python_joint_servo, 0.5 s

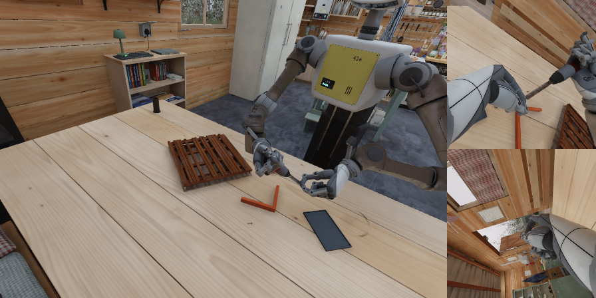R joints 48 1 -29 68 129 -20 46, 721 229 320, -4 71 70, 79 45 -41, 0, tips 25 84 119, 26 83 97, 6 36 63, -12 33 60. L joints 6 52 -36 127 1 -52 140, 582 237 145, 51 -73 -46, -70 -66 28, 0, tips 19 -45 123, 20 -56 123, 7 -48 68, -11 -47 60. Torso joints 730. Base. Camera 1104 475 605, -50 -65 -57, -83 55 9
right.servo_j([0.837, 0.020, -0.512, 1.187, 2.254, -0.342, 0.805])
right.gripper.move(0.000)
right.move_thumb(0.025, 0.084, 0.119)
right.move_index(0.026, 0.083, 0.097)
right.move_middle(0.006, 0.036, 0.063)
right.move_ring(-0.012, 0.033, 0.060)
left.servo_j([0.112, 0.916, -0.629, 2.219, 0.023, -0.905, 2.441])
left.gripper.move(0.000)
left.move_thumb(0.019, -0.045, 0.123)
left.move_index(0.020, -0.056, 0.123)
left.move_middle(0.007, -0.048, 0.068)
left.move_ring(-0.011, -0.047, 0.060)
torso.move(0.730)
base.move(0.000, 0.000, 0.000)

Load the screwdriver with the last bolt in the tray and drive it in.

right.servo_j([0.840, 0.026, -0.523, 1.191, 2.256, -0.331, 0.816])
right.move_thumb(0.028, 0.096, 0.109)
right.move_index(0.025, 0.077, 0.096)
right.move_middle(0.006, 0.039, 0.060)
right.move_ring(-0.013, 0.035, 0.057)
left.servo_j([0.155, 0.887, -0.621, 2.272, 0.139, -1.106, 2.519])
left.move_thumb(0.020, -0.052, 0.120)
left.move_index(0.022, -0.047, 0.118)
